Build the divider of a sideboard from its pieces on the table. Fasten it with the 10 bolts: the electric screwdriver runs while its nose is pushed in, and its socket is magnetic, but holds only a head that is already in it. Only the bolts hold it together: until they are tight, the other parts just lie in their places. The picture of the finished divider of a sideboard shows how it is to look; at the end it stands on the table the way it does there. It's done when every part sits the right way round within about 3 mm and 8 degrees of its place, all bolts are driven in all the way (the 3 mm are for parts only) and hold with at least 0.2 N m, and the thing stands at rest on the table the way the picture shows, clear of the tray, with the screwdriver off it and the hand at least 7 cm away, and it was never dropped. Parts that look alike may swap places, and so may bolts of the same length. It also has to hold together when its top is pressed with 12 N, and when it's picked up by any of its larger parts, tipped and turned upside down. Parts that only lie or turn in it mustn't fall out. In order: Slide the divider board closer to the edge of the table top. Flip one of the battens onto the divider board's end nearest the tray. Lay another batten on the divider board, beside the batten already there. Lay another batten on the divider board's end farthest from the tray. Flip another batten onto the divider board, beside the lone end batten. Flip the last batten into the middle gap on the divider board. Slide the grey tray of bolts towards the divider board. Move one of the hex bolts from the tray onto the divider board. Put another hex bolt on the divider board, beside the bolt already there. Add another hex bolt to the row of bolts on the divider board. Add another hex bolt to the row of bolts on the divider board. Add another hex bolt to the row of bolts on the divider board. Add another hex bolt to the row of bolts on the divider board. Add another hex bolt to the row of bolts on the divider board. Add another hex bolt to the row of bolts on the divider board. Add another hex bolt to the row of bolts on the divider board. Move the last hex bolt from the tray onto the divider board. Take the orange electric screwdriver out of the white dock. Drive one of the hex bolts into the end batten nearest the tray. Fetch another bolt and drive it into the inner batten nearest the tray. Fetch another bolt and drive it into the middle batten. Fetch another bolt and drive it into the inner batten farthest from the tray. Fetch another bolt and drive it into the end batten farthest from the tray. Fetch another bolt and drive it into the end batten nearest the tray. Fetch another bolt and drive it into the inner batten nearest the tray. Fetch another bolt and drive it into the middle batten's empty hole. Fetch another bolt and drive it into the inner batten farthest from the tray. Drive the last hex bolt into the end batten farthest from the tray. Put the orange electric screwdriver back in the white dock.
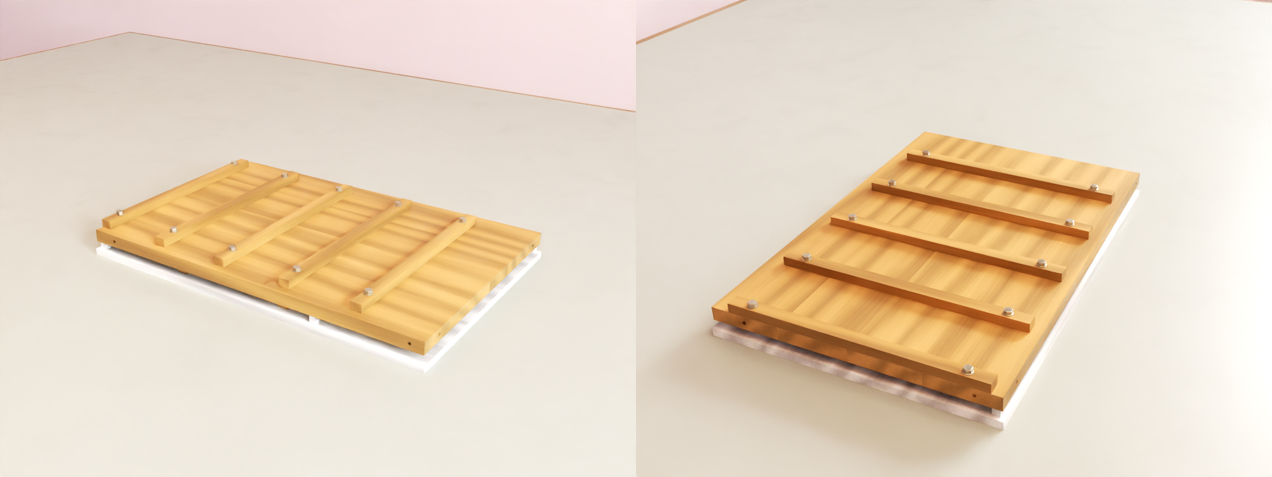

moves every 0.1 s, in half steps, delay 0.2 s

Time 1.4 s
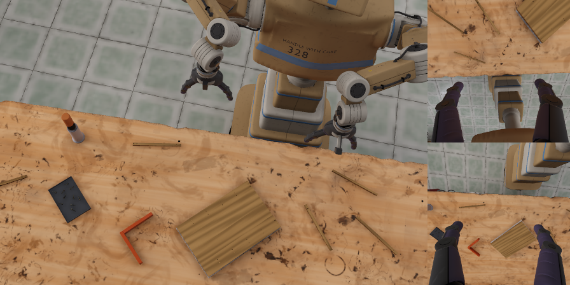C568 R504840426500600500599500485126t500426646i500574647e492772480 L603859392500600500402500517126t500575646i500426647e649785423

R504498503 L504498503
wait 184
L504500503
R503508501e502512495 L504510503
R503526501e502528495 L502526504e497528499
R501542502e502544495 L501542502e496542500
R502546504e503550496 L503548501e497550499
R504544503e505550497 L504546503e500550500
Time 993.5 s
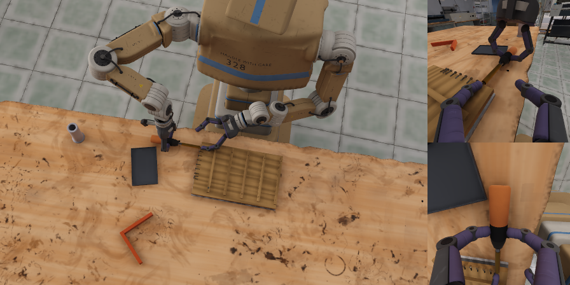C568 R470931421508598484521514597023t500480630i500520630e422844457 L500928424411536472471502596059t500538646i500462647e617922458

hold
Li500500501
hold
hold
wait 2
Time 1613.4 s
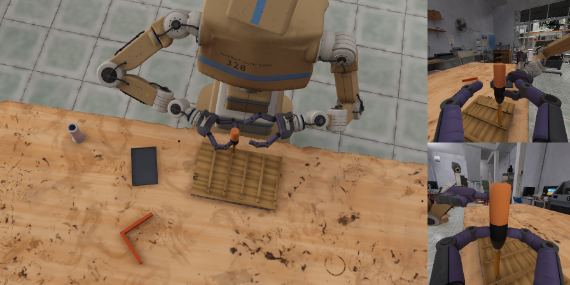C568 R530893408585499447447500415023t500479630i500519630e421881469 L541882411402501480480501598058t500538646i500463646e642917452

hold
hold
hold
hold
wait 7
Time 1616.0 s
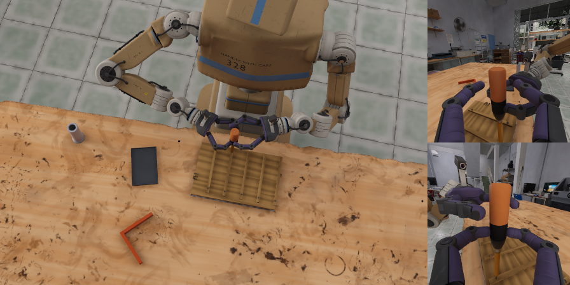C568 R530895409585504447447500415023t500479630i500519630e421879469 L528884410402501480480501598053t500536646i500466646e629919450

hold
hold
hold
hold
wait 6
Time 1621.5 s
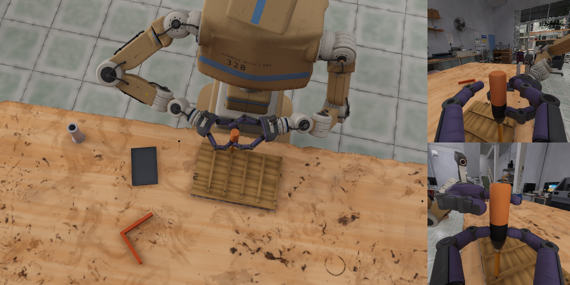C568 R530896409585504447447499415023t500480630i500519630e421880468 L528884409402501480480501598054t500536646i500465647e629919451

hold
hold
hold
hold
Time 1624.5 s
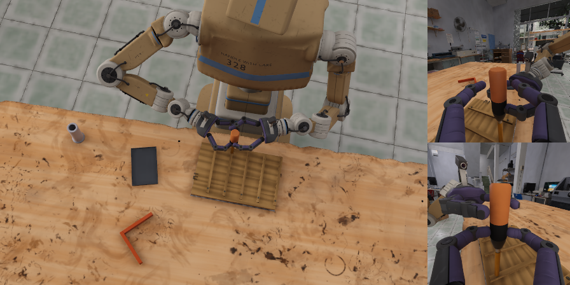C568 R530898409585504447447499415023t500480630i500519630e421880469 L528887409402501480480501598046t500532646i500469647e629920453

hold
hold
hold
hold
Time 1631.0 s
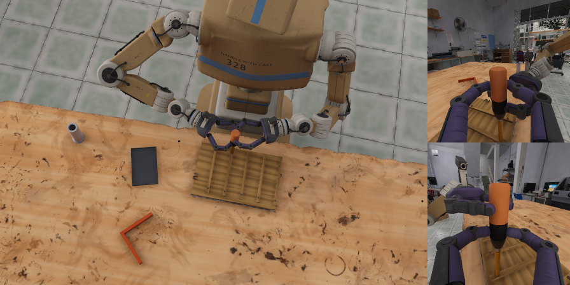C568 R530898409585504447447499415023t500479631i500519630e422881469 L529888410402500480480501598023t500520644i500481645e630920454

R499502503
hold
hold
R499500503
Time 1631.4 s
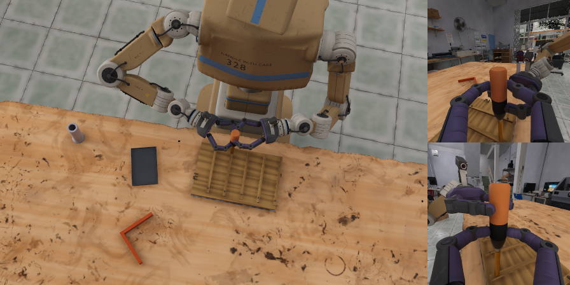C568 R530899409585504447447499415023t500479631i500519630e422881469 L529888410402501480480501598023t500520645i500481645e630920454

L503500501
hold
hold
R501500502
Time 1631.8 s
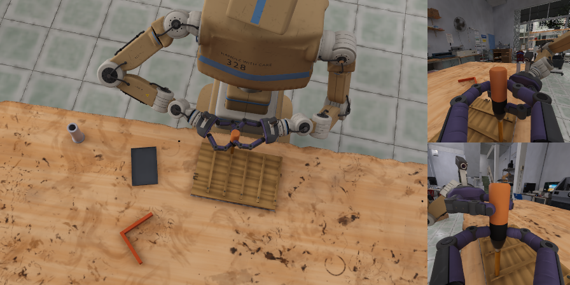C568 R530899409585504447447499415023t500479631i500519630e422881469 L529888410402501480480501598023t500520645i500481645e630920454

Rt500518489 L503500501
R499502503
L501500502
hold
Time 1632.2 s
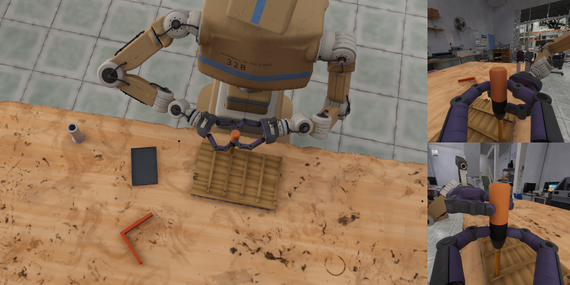C568 R530899409585504447447499415023t500479631i500519630e422881469 L529889409402501480480501598022t500520645i500481645e630920454

R501502502 L503500501
hold
L503500501
hold
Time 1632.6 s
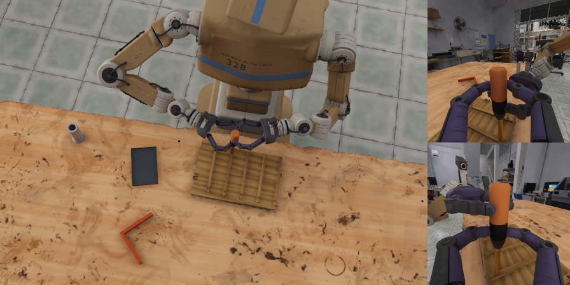C568 R530899409585504447447499415023t500479631i500519630e422881469 L528889409402501480480501598022t500520645i500481645e630920454

R500502504
L501500502
R502500504
L503500501
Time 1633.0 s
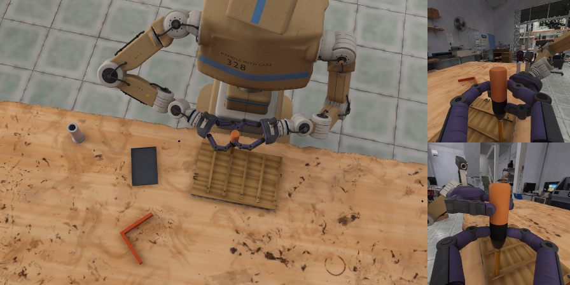C568 R530899409585504447447499415023t500480631i500519631e422881469 L529889409402501480480501598022t500520645i500481645e630920454

hold
R501500502
hold
L502500504
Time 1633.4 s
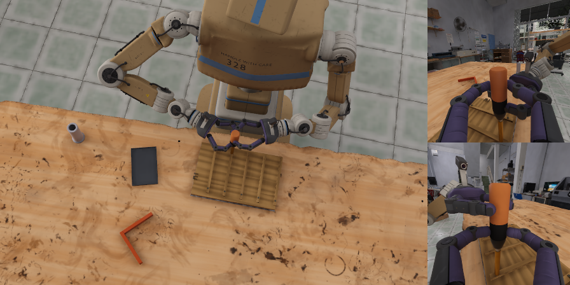C568 R530899409585504447447499415023t500480631i500519631e422881469 L529889409402500480480501598022t500520645i500481645e630920455

R499500503
Li500537479
hold
L503500501
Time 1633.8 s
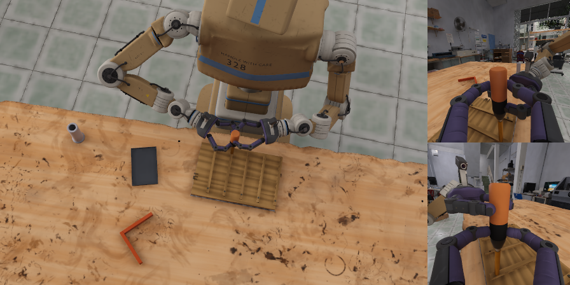C568 R530900409585504447447499415023t500479631i500519631e422881469 L529889410402501480480501598022t500520645i500481645e630920455

R501500502
hold
R499502503 L504500503
Ri500473481 Lt500473487i500535481
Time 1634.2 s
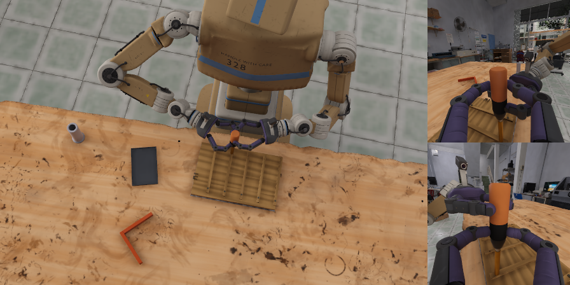C568 R530900409585504447447499415023t500480630i500519631e422882469 L528889409402500480480501598022t500520645i500481645e630920455

R500500500i500474482
R500502500
R498502501 Lt500474488
L504500503
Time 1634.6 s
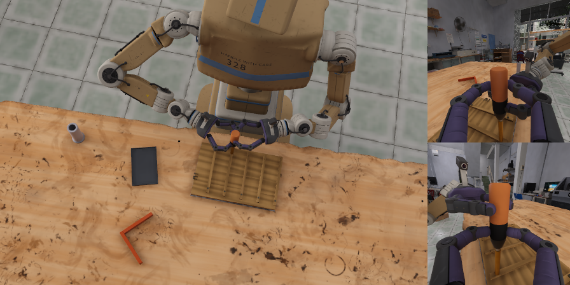C568 R530900409585504447447499415023t500480630i500519631e422882469 L529890409402501480480501598022t500521645i500482644e630920455

hold
L504500503
R500502500 L504502503
hold
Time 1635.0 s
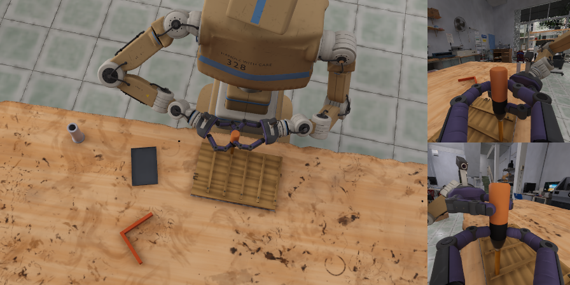C568 R530900409585504447447499415023t500479631i500519631e422882469 L529890409402500480480501598022t500521645i500481644e630920455

R498502501 L504502503
R498502501 L504502503
hold
R498504501
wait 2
R498502501
R500500500 L504500503
R500498500 L502498504
R499494503 L503496505
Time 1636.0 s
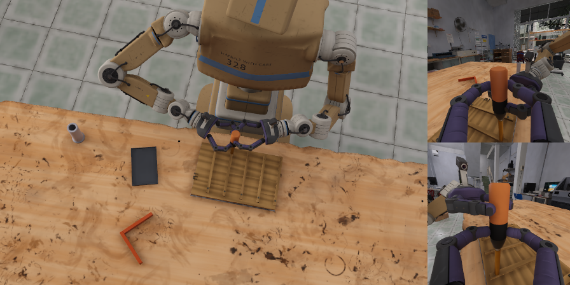C568 R530900409585504447447499415023t500479631i500519631e422882469 L529890409402500480480501598022t500521645i500481645e630920455

R499494503 L501494506
hold
R500496500
hold
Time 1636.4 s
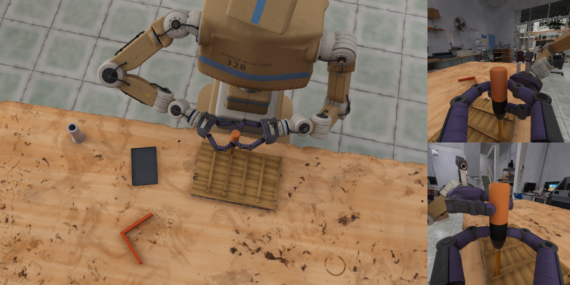C568 R530900409585504447447499415023t500479631i500519631e422882469 L529889409402501480480501598022t500521645i500481645e630920455

hold
hold
hold
hold
Li500536481
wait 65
Rt500511495i500484492
Rt500501500i500498500
Rt500498500i500502500
R501498502t500496500i500504500
L502498504
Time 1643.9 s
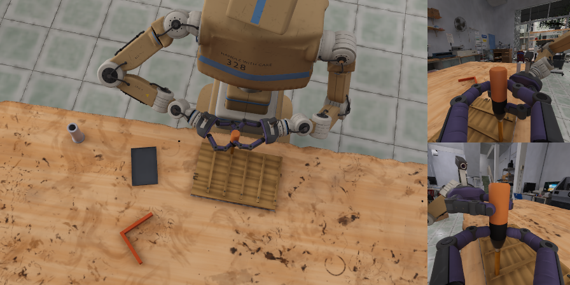C568 R530899409585504447447499415023t500479631i500519631e422881469 L529889410402501480480501598022t500520645i500481645e630920455

hold
hold
Ri500501500
Rt500497500i500504500
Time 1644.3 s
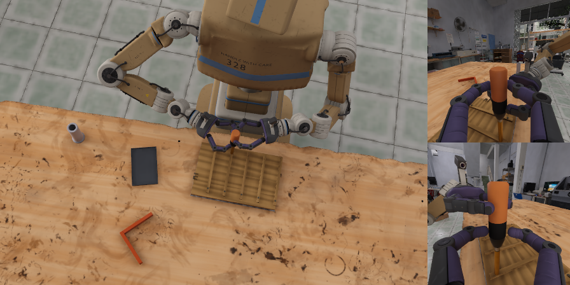C568 R530899409585504447447499415031t500475631i500523631e422881469 L529889410402500480480501598022t500520645i500481645e630920455

Rt500498499 Lt500474487
hold
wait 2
Lt500475488
hold
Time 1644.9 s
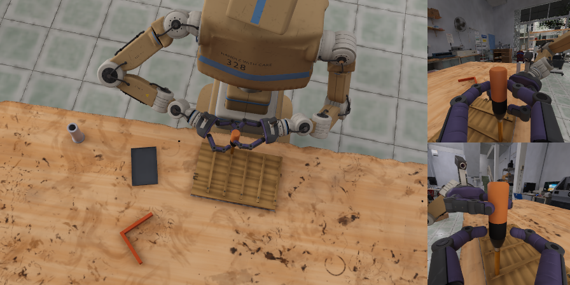C568 R530899409585504447447499415037t500473630i500526631e422881469 L529889410402500480480501598022t500520645i500481645e630920455

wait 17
R505496502496500497500
R509496500491500496500t500501500i500499500
R509496500
hold
hold
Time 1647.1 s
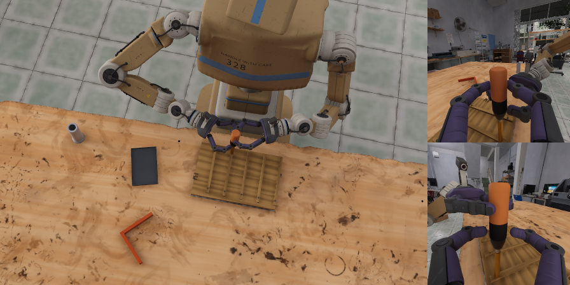C568 R531899409585501447447498415036t500473630i500526631e422883469 L529889410402500480480501598022t500520645i500481645e630920455

Rt500503500i500497500
Rt500503499i500495498
Rt500507497i500488495
Rt500511495i500482491
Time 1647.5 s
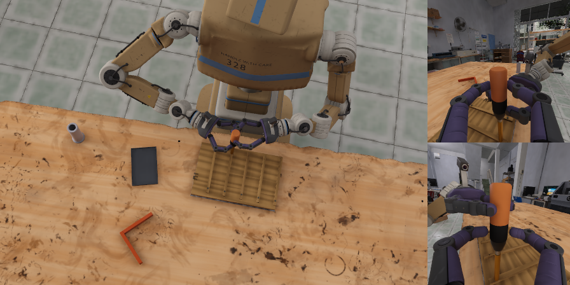C568 R531899409585500447447497415032t500475630i500524631e423883469 L529889410402500480480501598022t500520645i500481645e630920455

Rt500511495i500483491
Rt500511495i500482490
Rt500513494i500481490
Ri500480490
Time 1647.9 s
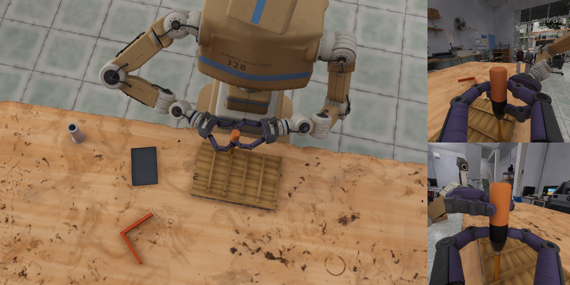C568 R531899409585500447447497415024t500479628i500519629e423883469 L529889410402500480480501598022t500520645i500481645e630920455

hold
hold
Rt500513494
hold
hold
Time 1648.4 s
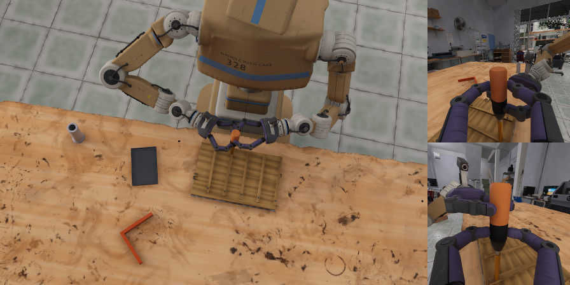C568 R531899409585500447447497415023t500480629i500519629e423883469 L529889410402500480480501598022t500520645i500481645e630920455

Ri500479489
hold
hold
hold
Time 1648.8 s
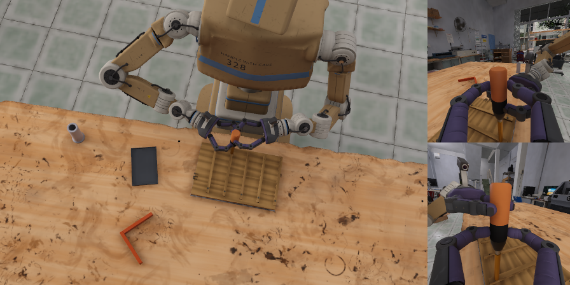C568 R531899409585500447447497415023t500480629i500520630e423883469 L529889410402500480480501598022t500520645i500481645e630920455

L501500502
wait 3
Lt500478490i500532485
Lt500491497i500514496
Lt500501500i500499500
Lt500503500i500498500
Lt500504500i500496500
Lt500506500i500494500
Lt500506501i500493501
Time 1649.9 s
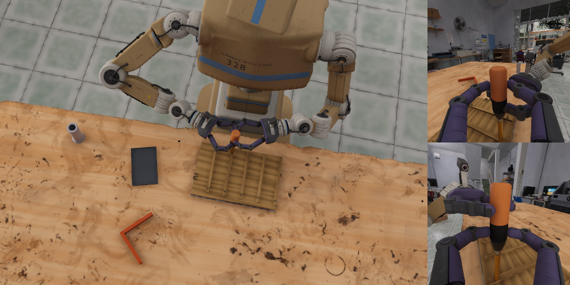C568 R531899409585500447447497415023t500480629i500520630e423883469 L529889410402501480480501598028t500523645i500478646e631920455

Li500495501
Lt500504501i500495501
Lt500508500i500492500
Lt500507500
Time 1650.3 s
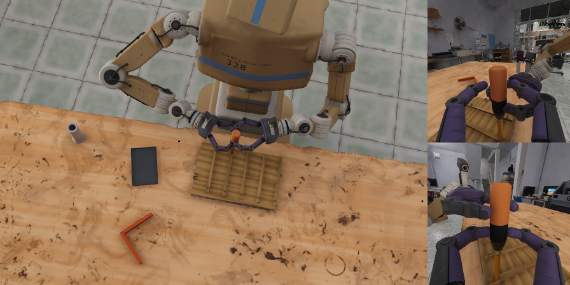C568 R531899409585500447447497415023t500480629i500520630e423883469 L529889410402501480480501598040t500529646i500472646e630920455

hold
hold
hold
hold
hold
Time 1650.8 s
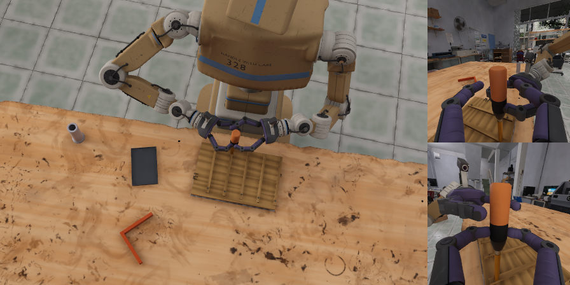C568 R531899409585500447447497415023t500480629i500520630e423883469 L529889410402501480480501598055t500536646i500464646e630920455

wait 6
R501498502499500498500 L504498503
R499498498503500496500 L511498504
R497496495507500496500t500513493 L523498506
R495496489512500494500 L542496508
R493494486515500490500 L555494511e544494516
R490494485514500488500 L552496510
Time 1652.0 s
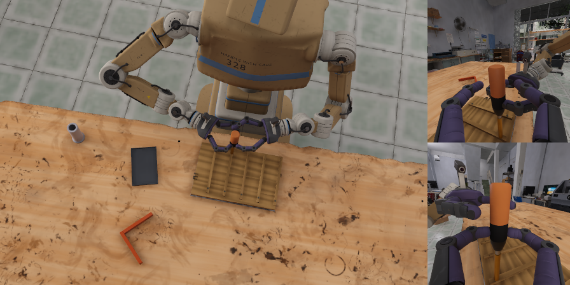C568 R531899408585500447447500415023t500480629i500519630e423883469 L531889410402501480480501598055t500536646i500464646e633920456

R490496485514500488500 L540500509
R490496485517500489500 L523500506
R492498484515502490500e500490491
R491498487515502490500
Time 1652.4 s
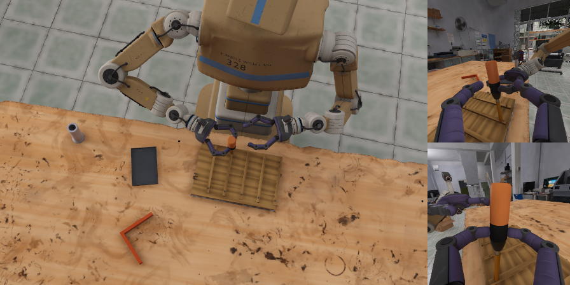C568 R529899405585499447448515416023t500480629i500519630e422882469 L542889412402501480480501598055t500536646i500464646e642918459

R491500487517500489500
R491500487517500489500
R492500488513500491500
R495500494511500495500
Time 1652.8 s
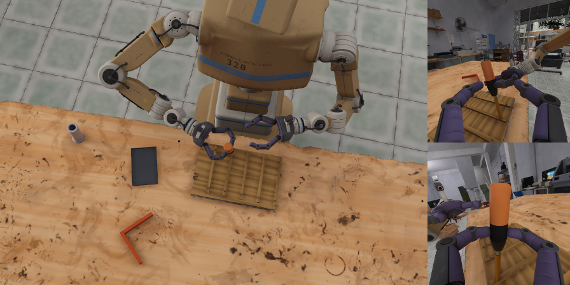C568 R526900401585499447449529419023t500480629i500519630e422881467 L542889412402501480480501598055t500536646i500464646e643918460

R496496497
R499492498502500499500
R498490496
R498490496
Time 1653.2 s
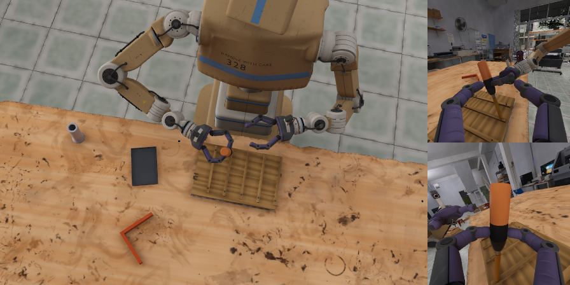C568 R525900399585499447451538421023t500480629i500519630e422881467 L542889412402501480480501598055t500536646i500464646e643918460

R499490498
hold
hold
hold
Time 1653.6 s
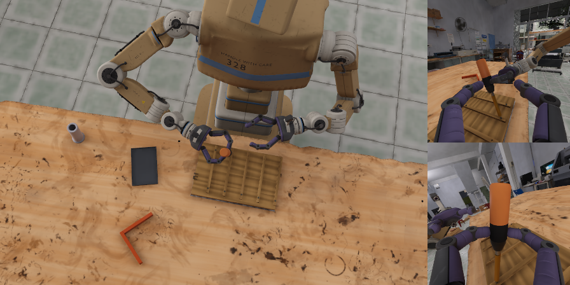C568 R524898398585499447451538421023t500480629i500519630e422880467 L542889412402501480480501598055t500536646i500464646e643918460

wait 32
R501494502
R500490500 L498498501
R498486496499500503500 L493502499t500501500i500499500
R493480495496498506500 L487506497501500497500
R488478495490496512500 L484508499
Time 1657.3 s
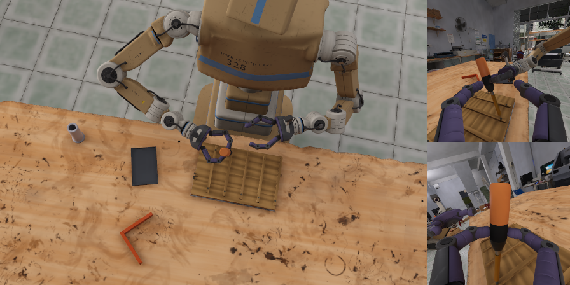C568 R524897398585499447451538421023t500480629i500519630e422880467 L542889412402501480480501598055t500536646i500464646e643918460

R484480495481494521500 L481510498500498496500
R478484496474490529500 L480512497502498495500
R477490498471486535500 L480512497502498495500
R473496500466486539500 L479510495502498495500
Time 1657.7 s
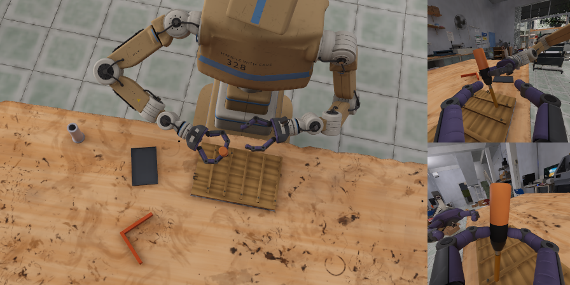C568 R521894396586504450450524417023t500480629i500519630e420875467 L538892411402503480480501598056t500537646i500464646e639919459

R474498502463484539500 L479508495502498495500
R473500500463482539500 L479510495502498495500
R473502500463482539500 L479512495500500496500
R473502500463482539500 L479512493500500496500t500501500i500499500
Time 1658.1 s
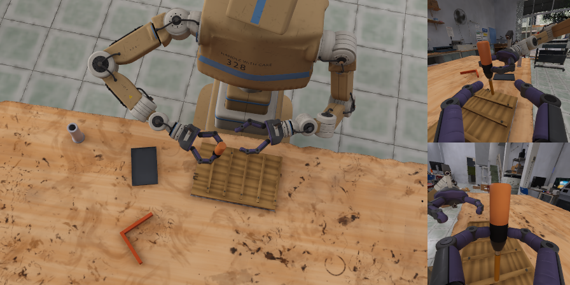C568 R515894396589517457459488410023t500480629i500519630e417867468 L533895409403508478478500598056t500537646i500464646e635919457

R473502500465480538500e496462493 L479512495502498495500
R474502502467478537500 L479510495502498495500
R474502502467476537500 L479510495500498496500
R472504503465476538500 L479512495500498496500
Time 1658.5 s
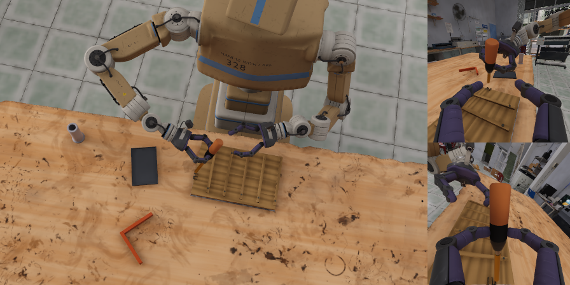C568 R509896396587531463480454413023t500480629i500519630e415860468 L528898408403511478478500597057t500538646i500463646e631920455

R472506503464474536500 L479512495502498495500
R472504503466474535500 L479510495502498495500
R472504498467472537500 L479510495502498495500
R474506497469472536500 L479512495502500495500
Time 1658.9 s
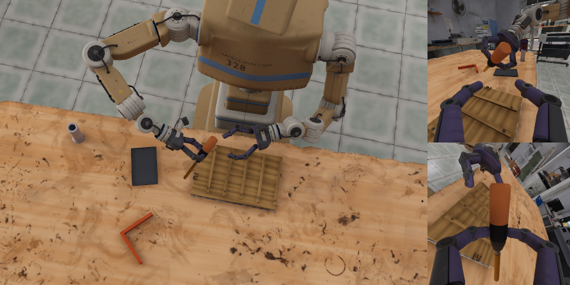C568 R502899397583546469510431428023t500480629i500519630e415854467 L523901406404515477477500597058t500538646i500463646e626921454

R475506499468470534500 L479512497500500496500
R477506503470468533500 L480512497500498496500
R474508502471468535500e512466483 L480514497502498495500
R470508499471468535500 L482514496502498495500t500501500i500499500
